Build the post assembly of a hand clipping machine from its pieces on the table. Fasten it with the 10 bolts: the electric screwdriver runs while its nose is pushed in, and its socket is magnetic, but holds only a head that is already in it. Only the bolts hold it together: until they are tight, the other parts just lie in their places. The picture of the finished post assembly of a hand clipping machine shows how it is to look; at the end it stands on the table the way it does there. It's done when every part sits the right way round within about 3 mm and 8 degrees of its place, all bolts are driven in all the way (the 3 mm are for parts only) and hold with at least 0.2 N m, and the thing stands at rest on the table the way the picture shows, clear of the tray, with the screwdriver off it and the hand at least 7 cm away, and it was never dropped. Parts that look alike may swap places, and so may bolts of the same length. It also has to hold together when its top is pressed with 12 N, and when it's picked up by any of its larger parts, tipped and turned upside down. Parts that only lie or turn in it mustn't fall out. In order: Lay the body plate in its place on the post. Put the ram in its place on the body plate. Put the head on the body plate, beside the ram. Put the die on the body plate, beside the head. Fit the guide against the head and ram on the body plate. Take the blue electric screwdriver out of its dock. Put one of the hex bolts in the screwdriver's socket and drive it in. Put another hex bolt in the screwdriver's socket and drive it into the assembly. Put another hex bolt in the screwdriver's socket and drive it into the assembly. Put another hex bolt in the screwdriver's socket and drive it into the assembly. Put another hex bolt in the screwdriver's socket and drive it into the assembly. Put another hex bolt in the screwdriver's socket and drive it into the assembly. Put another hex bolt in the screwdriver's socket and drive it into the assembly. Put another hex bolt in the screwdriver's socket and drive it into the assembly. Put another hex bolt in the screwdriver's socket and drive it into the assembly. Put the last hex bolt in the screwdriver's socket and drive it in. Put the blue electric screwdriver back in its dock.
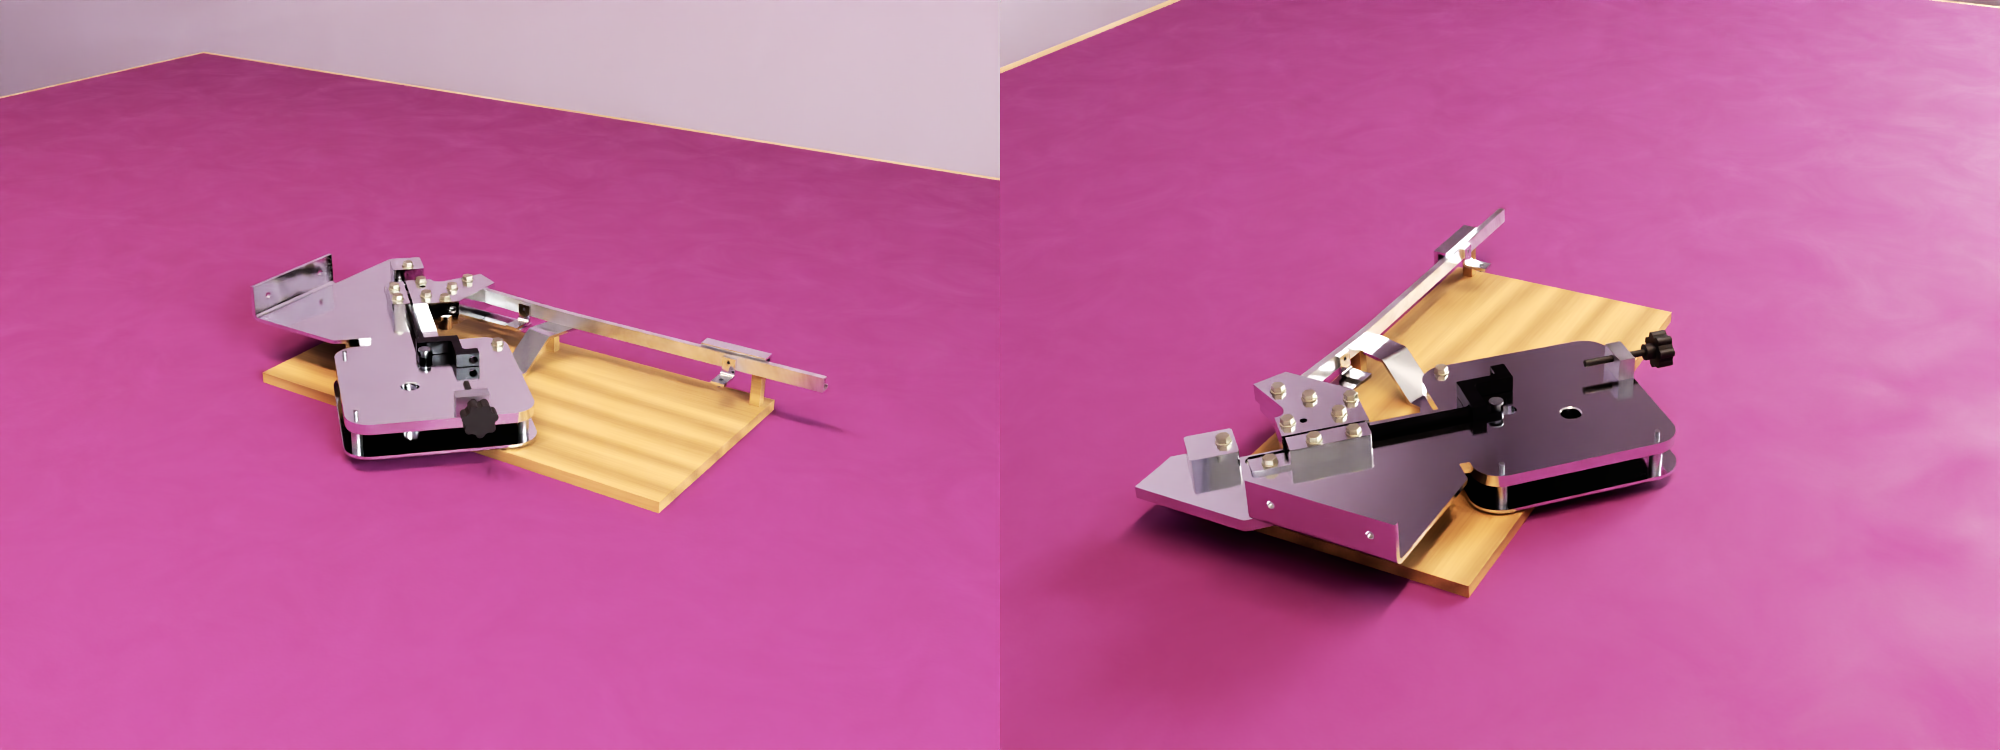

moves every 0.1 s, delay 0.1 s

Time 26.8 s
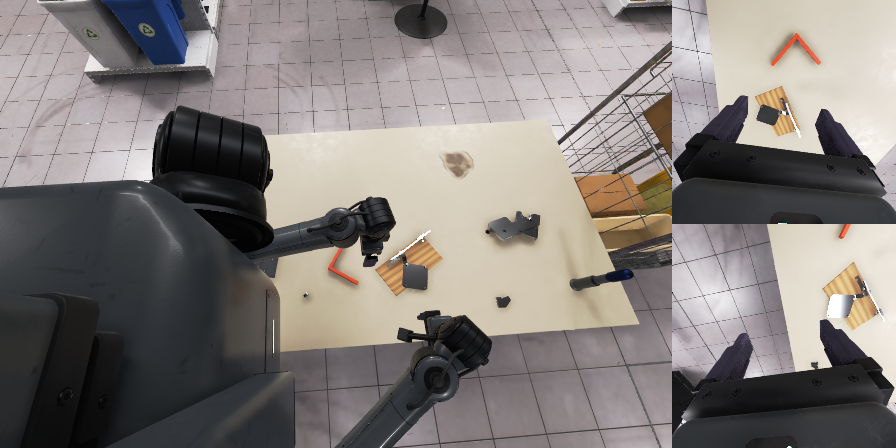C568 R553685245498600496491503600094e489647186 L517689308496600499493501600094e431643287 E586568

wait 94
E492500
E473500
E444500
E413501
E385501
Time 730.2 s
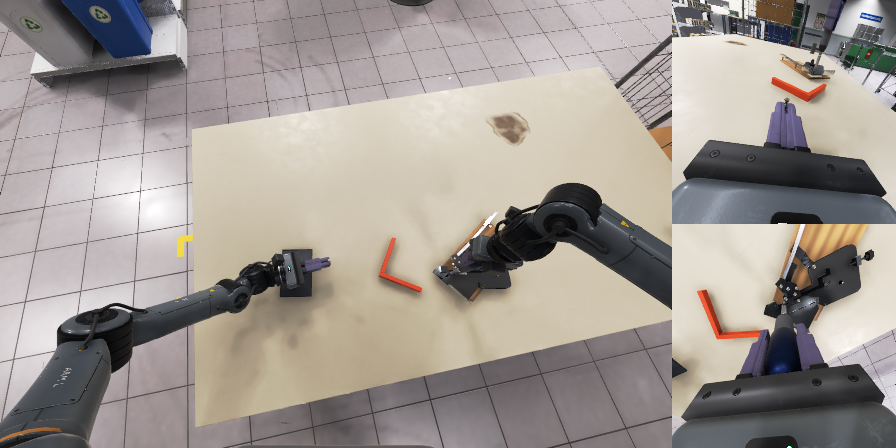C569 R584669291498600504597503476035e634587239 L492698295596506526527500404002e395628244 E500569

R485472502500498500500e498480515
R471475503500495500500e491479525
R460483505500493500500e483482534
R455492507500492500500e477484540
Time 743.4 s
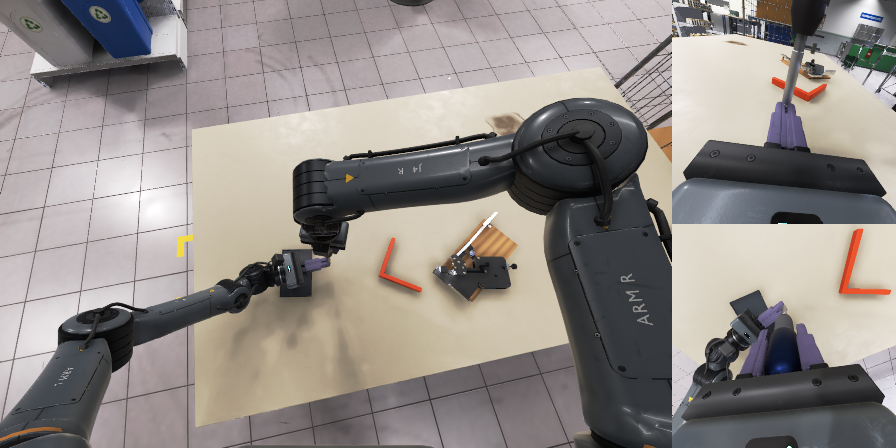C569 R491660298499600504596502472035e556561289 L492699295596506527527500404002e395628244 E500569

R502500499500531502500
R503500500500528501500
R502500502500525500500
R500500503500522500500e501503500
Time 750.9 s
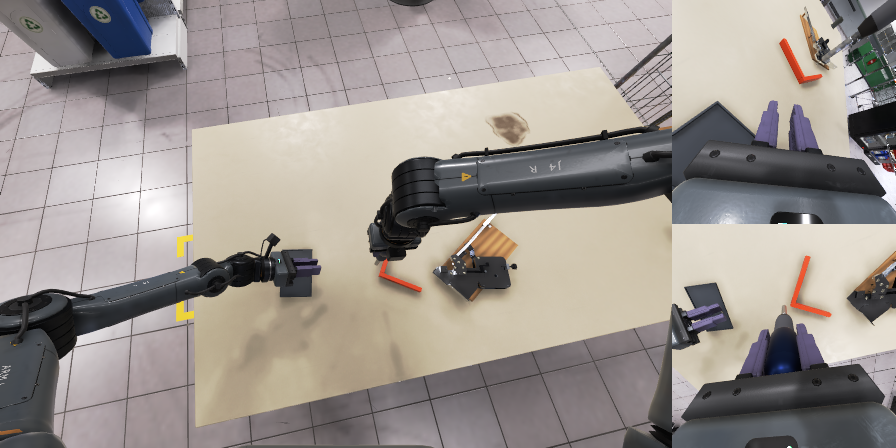C569 R527655295496600503600504508035e590548282 L484696292588544516541444428019e381611249 E500569

R548502497500508500500e546510475 L495507496468487517500
R550502497500508499500e548515471 L495507497469484518500
R551501497500507499500e546517467 L496506497471483519500
R551501497500508500500 L495506497473481520500
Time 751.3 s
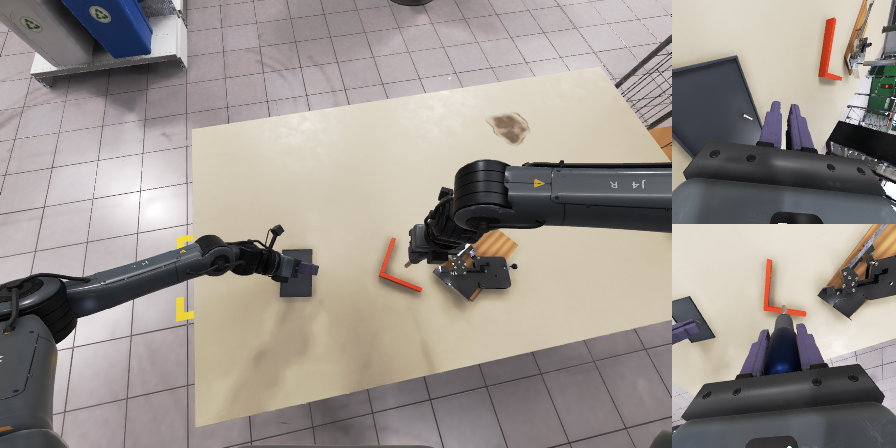C569 R549656293497600504600503496035e610551271 L482699292572570504567432471012e382607254 E500569

R552501496500508500500 L495505497474480521497
R550501496500507500500 L494505496476479523507
R549500496500507499500e529512460 L494505497479477524500
R545504496500507499500 L494505497481477524500e530500521
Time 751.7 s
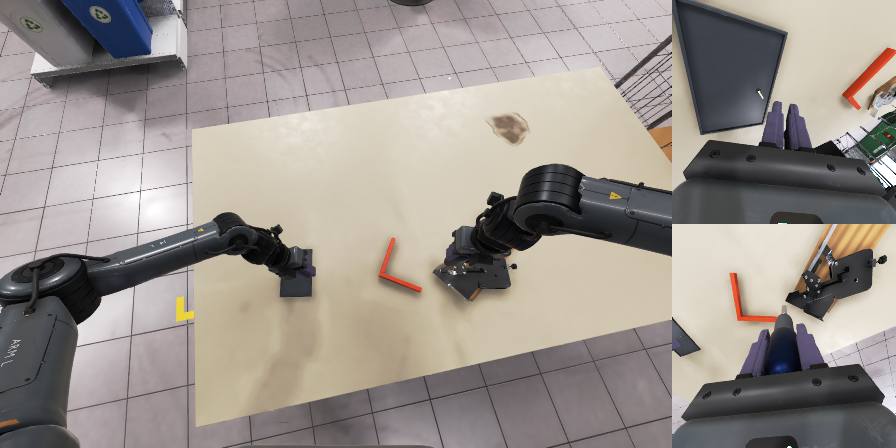C569 R572657292497600504599504485035e628556254 L479703291547588491588455518009e391607263 E500569

R539510496500507500500 L494504496484477523500
R526513500 L495502498488481520500
R511515500e503512495 L496503498492487514500
R501509501 L498501499496493508500
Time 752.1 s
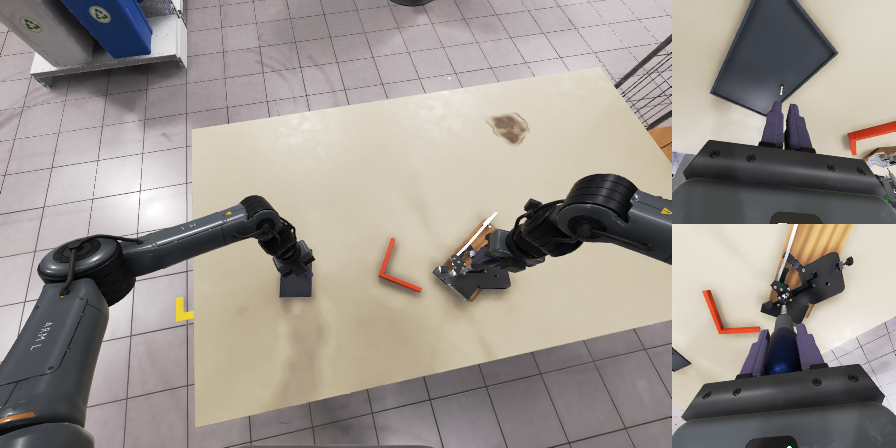C569 R589661291498600504597503476035e635560242 L476704290520596480584493554009e403607270 E500569

L499501500
R500499501500501500500
hold
R499500500500500500500
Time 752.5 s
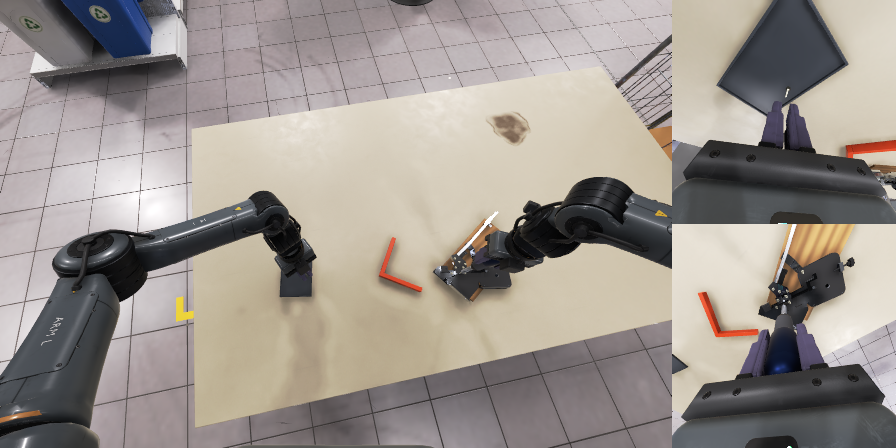C569 R589663291498600504597503476035e635562242 L475704289515596478581501559009e406607271 E500569

hold
R500499500
hold
hold
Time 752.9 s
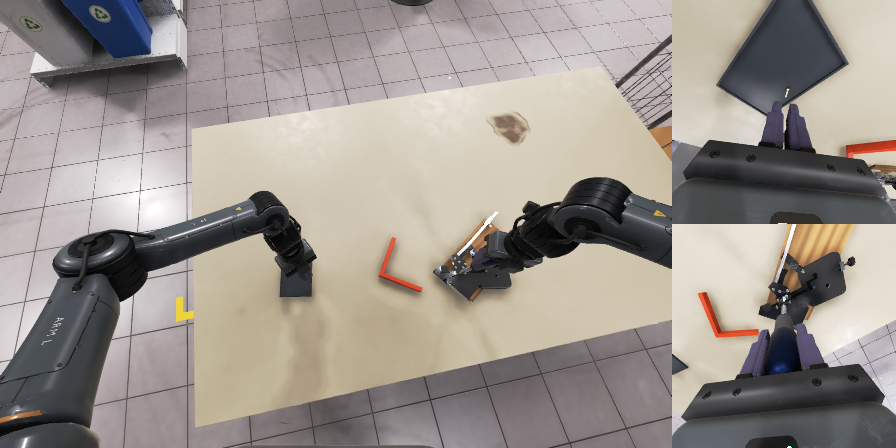C569 R589664291498600504597503476035e635562242 L475704289515596478581501559009e406607271 E500569

hold
hold
hold
hold
hold
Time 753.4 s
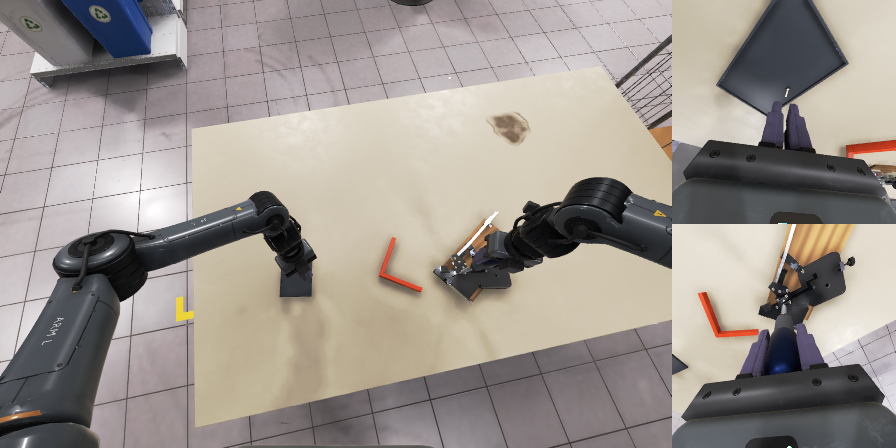C569 R589664291498600504597503476035e635562242 L475704289515596478581501559009e406607271 E500569

hold
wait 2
R499499500
hold
R499500500
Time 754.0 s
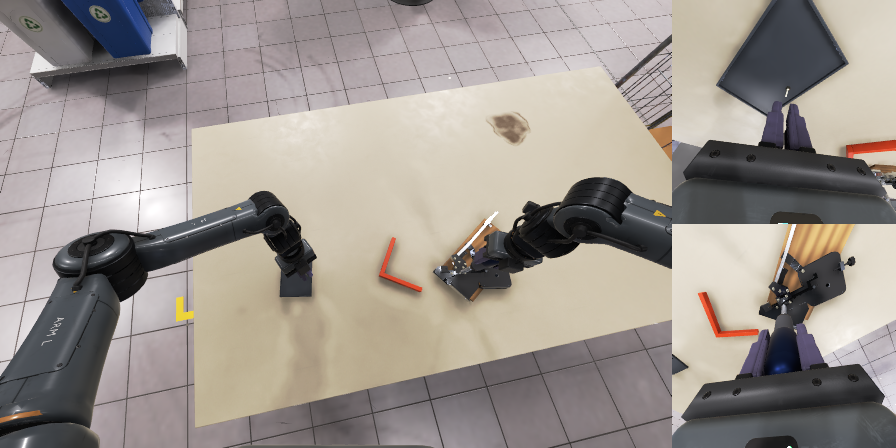C569 R589664291498600504597503476035e635562242 L475704289515596478581501559009e406607271 E500569

hold
R500501500
R500502500
R500502500
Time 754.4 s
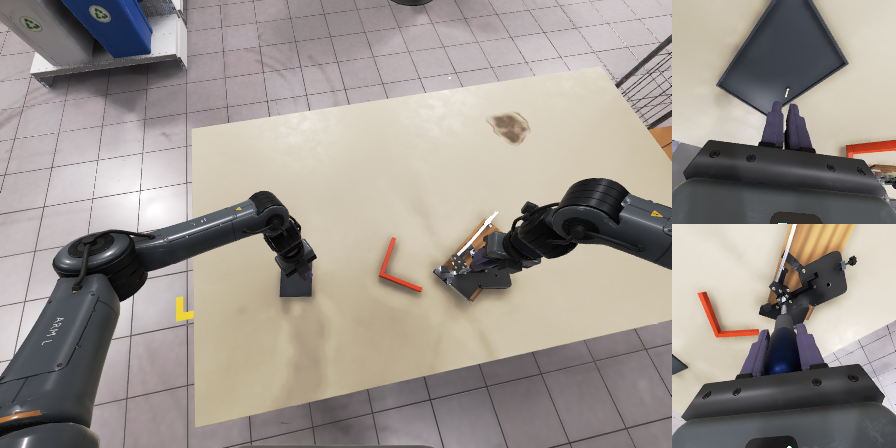C569 R588664291498600504597503476035e635562243 L475704289515596478581501559009e406607271 E500569

R500502501
R500502501
R499502501
hold
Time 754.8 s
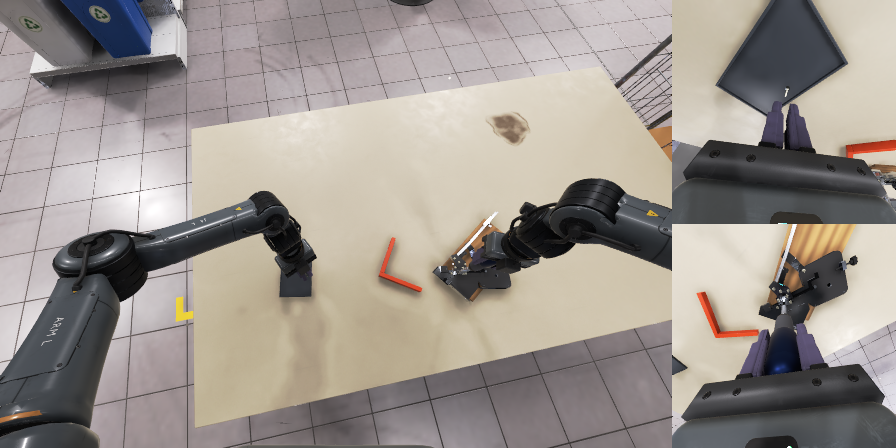C569 R588665291498600504597503476035e635562243 L475704289515596478581501559009e406607271 E500569

hold
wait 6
R500500500
R501499500
R500499500
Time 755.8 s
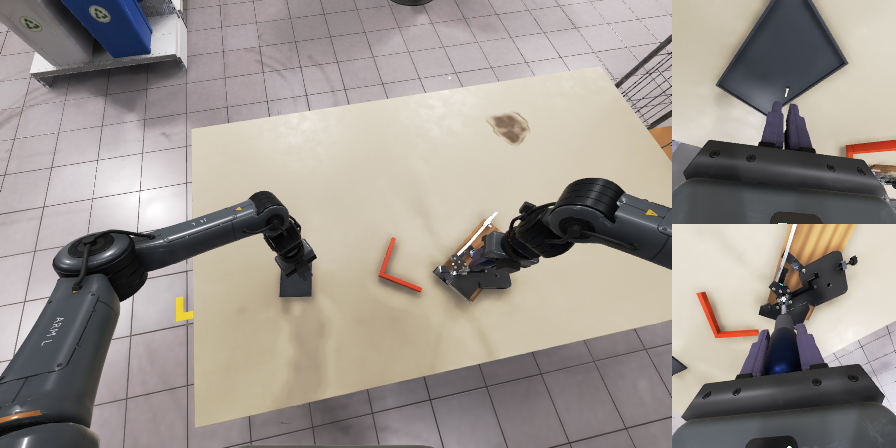C569 R588665291498600504597503476035e635562244 L475704289515596478581501559009e406607271 E500569

R500498500
hold
R499499501
R499500500
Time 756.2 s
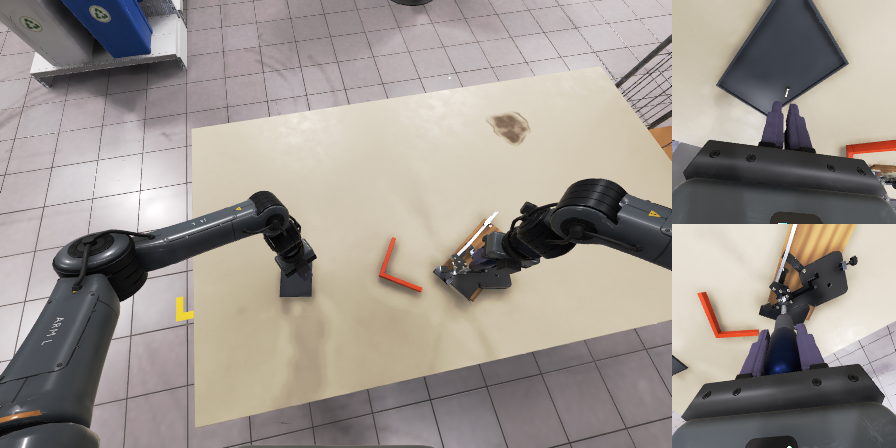C569 R588665291498600504597503476035e635562243 L475704289515596478581501559009e406607271 E500569

R500500499
R502499498
R503499499
R503500500
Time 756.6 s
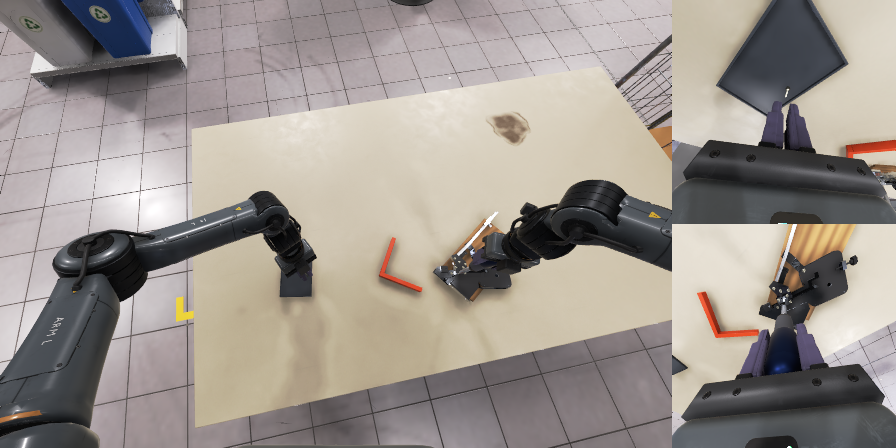C569 R589665290498600504597503476035e635562243 L475704289515596478581501559009e406607271 E500569

R501499502
R500500502
R498500502
R498500501
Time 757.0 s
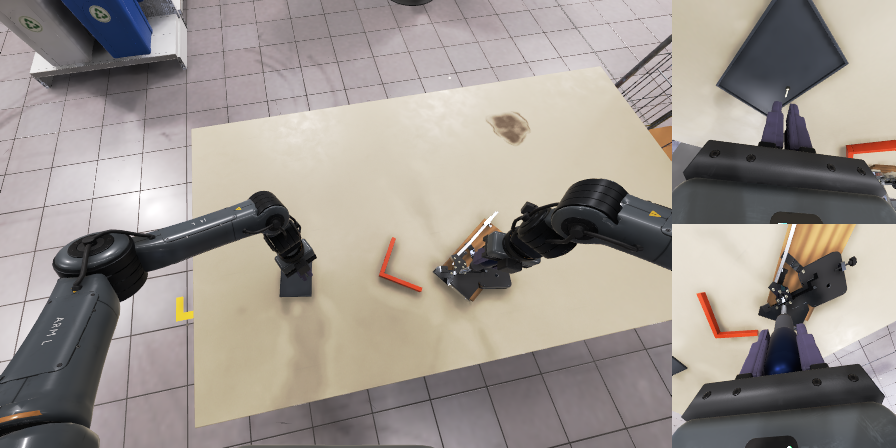C569 R589665291498600504597503476035e635562243 L475704289515596478581501559009e406607271 E500569

R498500500
R499499499
R500499498
R501499499
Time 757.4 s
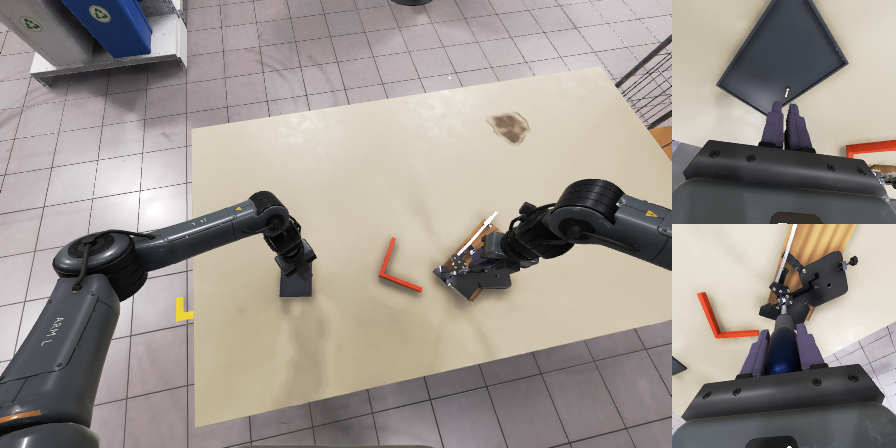C569 R588665291498600504597503476035e635562243 L475704289515596478581501559009e406607271 E500569

R502499500
R502499501
R501500501
R500500501
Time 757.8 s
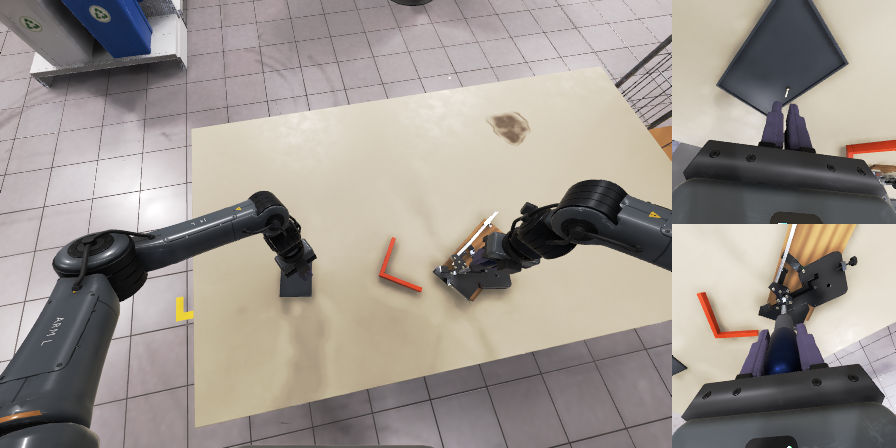C569 R589665291498600504597503476035e635563242 L475704289515596478581501559009e406607271 E500569

R499499501
hold
R499499500
R500500500
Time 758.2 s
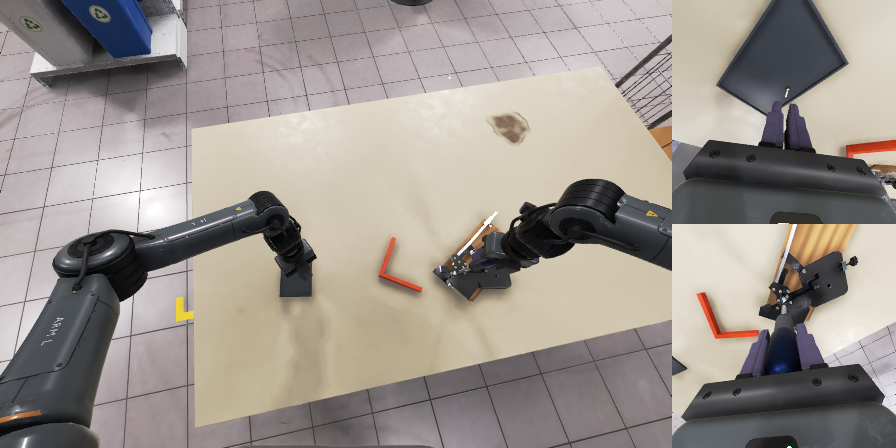C569 R588665291498600504597503476035e635563243 L475704289515596478581501559009e406607271 E500569

hold
R501500500
hold
hold
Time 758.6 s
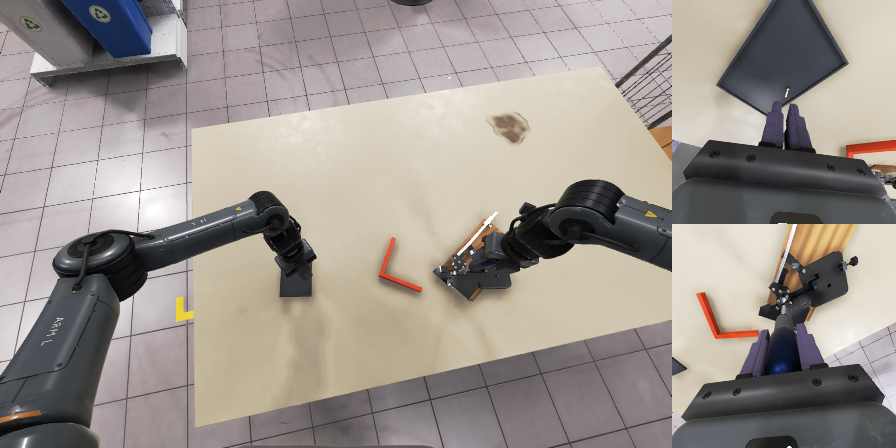C569 R589666291498600504597503476035e635563243 L475704289515596478581501559009e406607271 E500569

R500499500
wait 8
R500500500
R500501500
R500502500
R500502500
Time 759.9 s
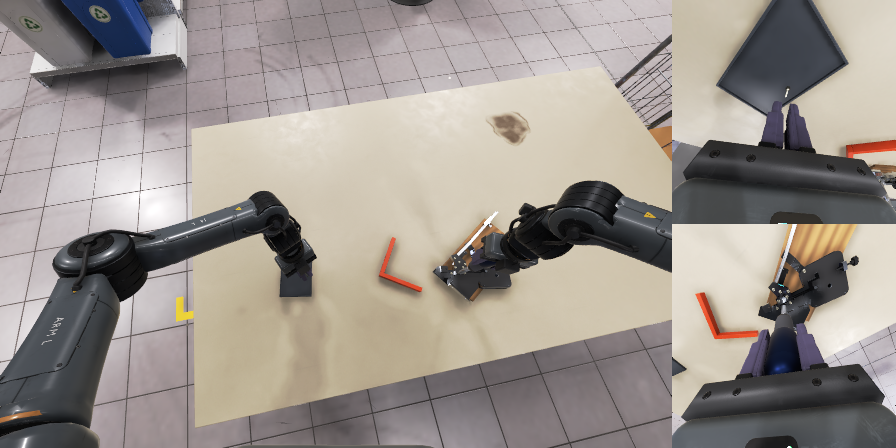C569 R589666291498600504597503476035e635563243 L475704289515596478581501559009e406607271 E500569

R500501500
hold
hold
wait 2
R500500500e502509497
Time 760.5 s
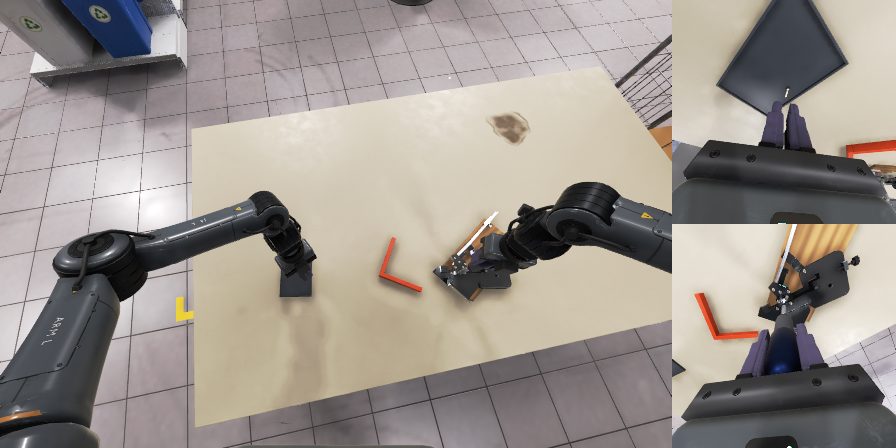C569 R589667291498600504597503476035e635563243 L475704289515596478581501559009e406607271 E500569

R500502500
R500502500
R500502500 L500503500
R500503500 L500510500
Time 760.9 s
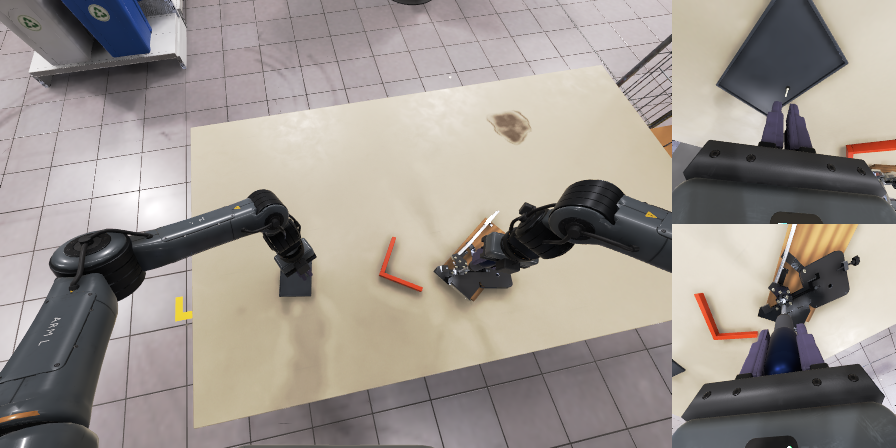C569 R589666291498600504597503476035e635564243 L475703289515596478581501559009e405606272 E500569

L501514499
R500503500 L500515499
L500512499
R500503500 L499507500
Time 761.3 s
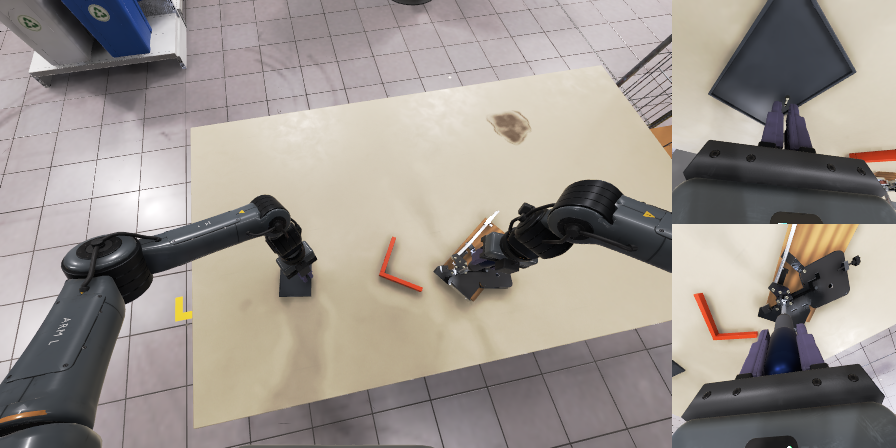C569 R589666291498600504597503476035e635564243 L475709289515596478581501559009e407609271 E500569

R500504499 L499504501
hold
L498503501500500501497
R500503500
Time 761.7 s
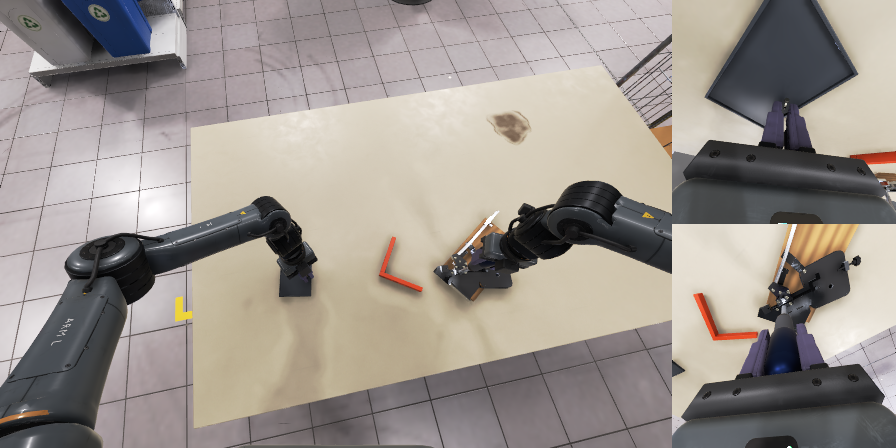C569 R589667291498600504597503476035e635564243 L476710289515596478581500559009e408609271 E500569

hold
L498502500500499501507
R500504499
L498503499500500501497
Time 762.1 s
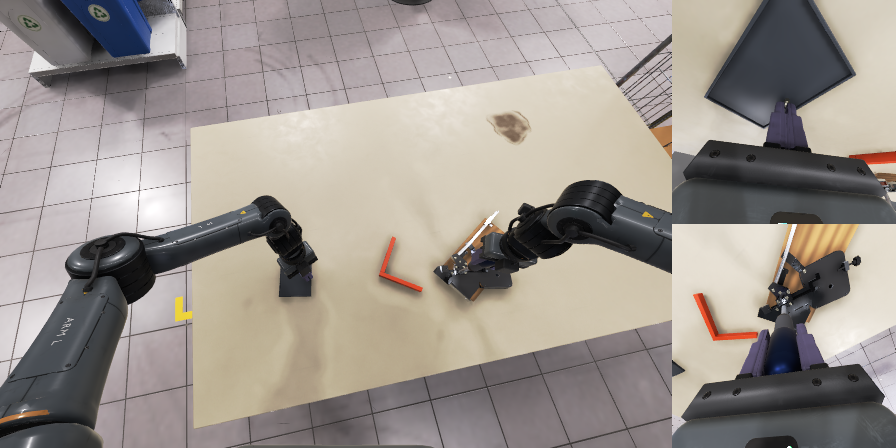C569 R589667291498600504597503476035e635564243 L476710289515596478581501559003e408609271 E500569

hold
hold
L499502500500500500497
hold
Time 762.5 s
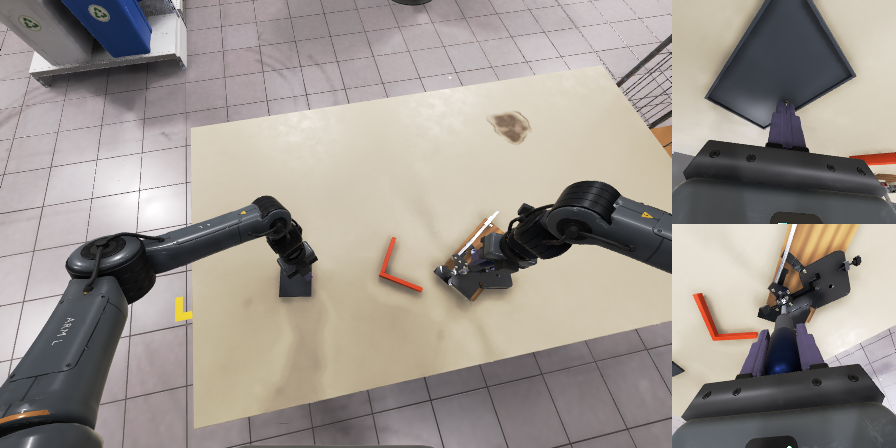C569 R589667291498600504597503476035e635565243 L476710289515596478581501559000e408609271 E500569

hold
hold
L499502499500499500507
hold
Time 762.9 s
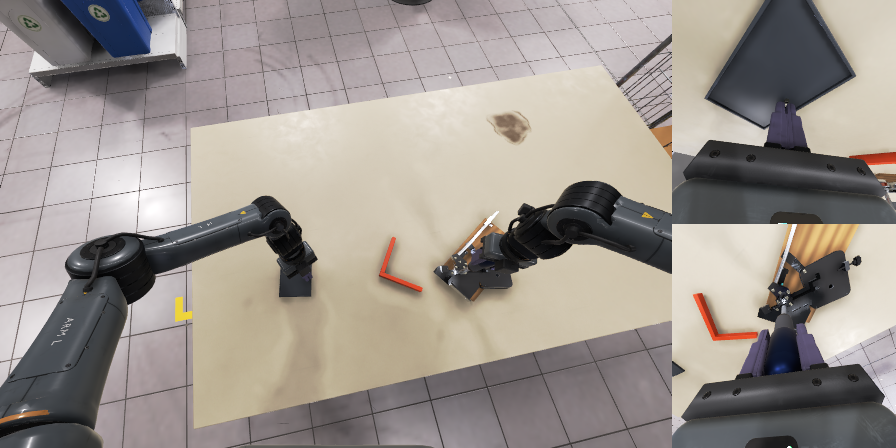C569 R589667291498600504597503476035e635565243 L475710290515596478581501559002e408609271 E500569

hold
R500504499
hold
hold
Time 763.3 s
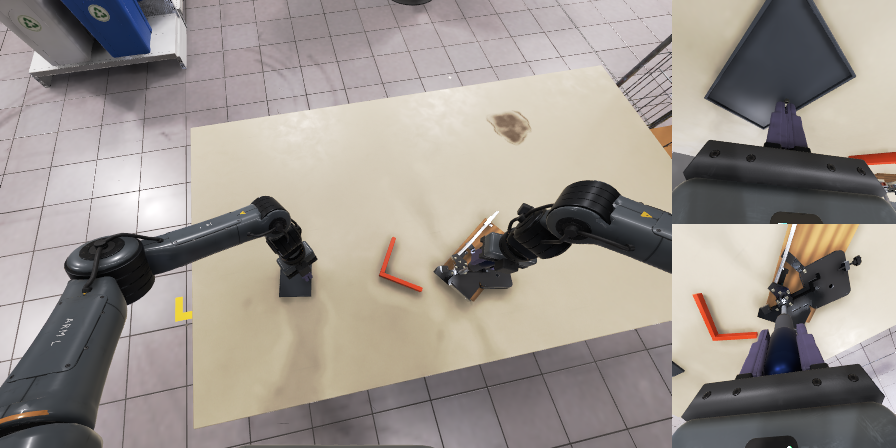C569 R589667291498600504597503476035e635565243 L476710290515596478581500559002e408609271 E500569

hold
hold
R500504499
hold
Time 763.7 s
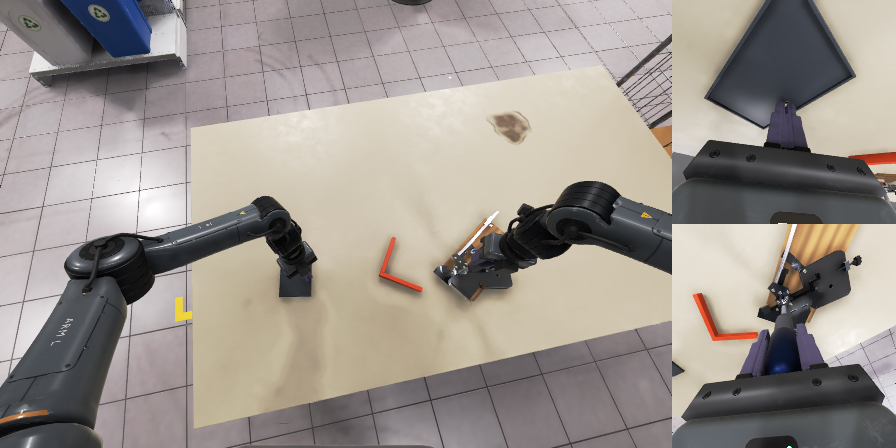C569 R589667291498600504597503476035e635565243 L475710290515596478581500559002e408609271 E500569

hold
R500504499
L498500498500500501500
L498494497
